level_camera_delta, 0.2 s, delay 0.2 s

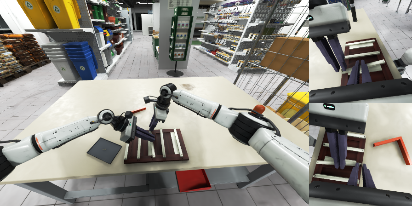R -18 487 393, -31 95 -2, -7 0 100, 14. L -14 487 321, 75 66 4, 5 0 -100, 8. Base. Head -4 38. Camera 530, 0 61 79, 100 0 0

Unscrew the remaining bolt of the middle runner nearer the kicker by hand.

R500506501 L499508499500500501501 B500500500
